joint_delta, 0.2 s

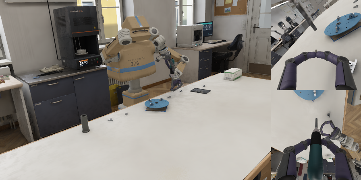R joints 126 5 -104 81 -57 30 19, 448 14 265, 13 39 -91, -94 35 1, 24, tips 0 -20 145, 0 21 146. L joints 45 49 -89 117 19 -17 104, 435 81 85, 65 -72 -24, -70 -45 -55, 0, tips 0 7 129, 0 -6 130. Torso joints 421. Base. Camera 1533 -1213 643, -74 59 -31, 64 77 -7

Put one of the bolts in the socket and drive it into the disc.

R502500501499499502500485t500527487i500459475 L458458513471551535576500t500499499i500504498
